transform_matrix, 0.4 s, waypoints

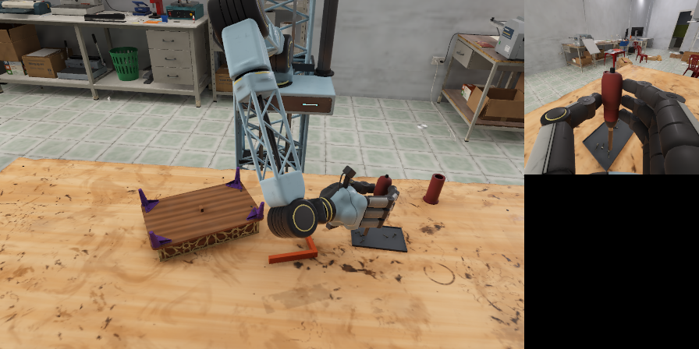R 632 305 170, -60 79 -16, 80 60 -4, 29, tips 0 -27 175, 30 25 177, 0 26 177, -30 24 178. Camera 1359 60 702, -83 -6 -56, -8 100 2
matrix: -0.065 0.801 -0.595 0.632 0.152 0.597 0.787 0.305 0.986 -0.040 -0.160 0.170; gripper: 0.029; thumb: 0.000 -0.027 0.175; index: 0.030 0.025 0.177; middle: 0.000 0.026 0.177; ring: -0.030 0.024 0.178

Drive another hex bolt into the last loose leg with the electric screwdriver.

matrix: -0.070 0.811 -0.581 0.632 0.147 0.584 0.798 0.309 0.987 -0.030 -0.161 0.162; gripper: 0.014; thumb: 0.000 -0.008 0.169; index: 0.030 0.014 0.174; middle: 0.000 0.015 0.174; ring: -0.030 0.013 0.174
